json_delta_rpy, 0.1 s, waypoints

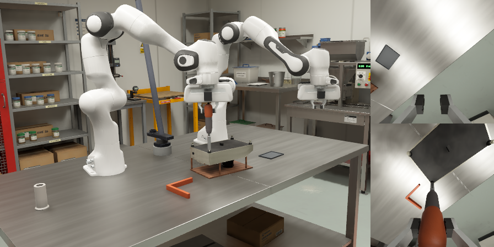R 463 -98 1057, 0 0 -100, 71 71 0, 34. L 599 535 1010, 0 0 -100, 71 71 0, 24. Camera 1541 -1150 1297, -75 64 -19, 65 76 -3

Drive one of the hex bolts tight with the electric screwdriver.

{"right": {"position": {"x": -0.7, "y": -0.1, "z": -6.3}, "rotation": {"roll": -0.2, "pitch": 0.1, "yaw": 0.9}, "grip": 0.00}, "left": {"position": {"x": 0.1, "y": -0.1, "z": 0.0}}}
